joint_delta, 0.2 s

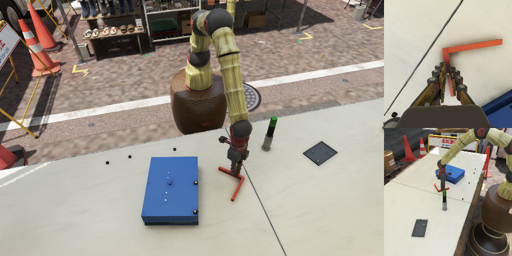R joints -2 22 39 80 0 39 -38, 628 23 39, 0 0 -100, 64 -76 0, 11. Torso joints 160. Base. Camera 1221 -277 961, -70 13 -70, 22 98 -4

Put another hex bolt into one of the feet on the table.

R501495499503500503499501
